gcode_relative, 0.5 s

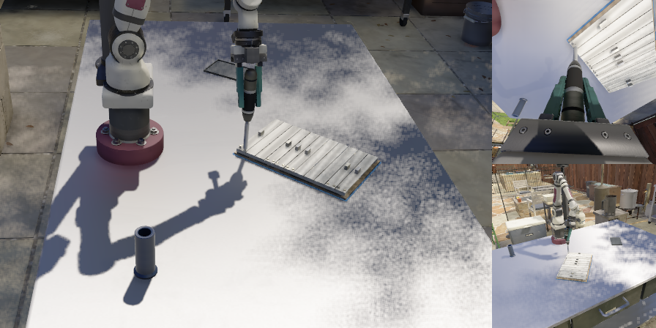R 292 -51 161, 4 -34 -94, 99 12 0, 31. Camera 69 -1439 925, 13 82 -56, 99 -12 7

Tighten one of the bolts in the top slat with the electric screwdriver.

G91 G1 X-0.1 Y0.0 Z-1.9 A0.0 B0.0 C0.0 S0.1
